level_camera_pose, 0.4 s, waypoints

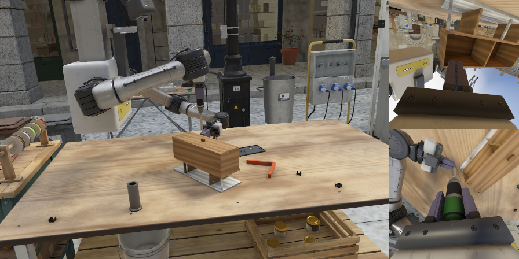R 5 307 1474, 0 100 0, -3 0 -100, 33. L 12 508 1484, -58 18 -80, 81 0 -59, 2. Base. Camera 629, -2 30 95, 100 6 0
R501577618500600500497500400033 L503627621442518420581500441002 B500500500

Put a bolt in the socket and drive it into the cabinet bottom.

R501579618500600500497500400001 L503627621442518420581500441000
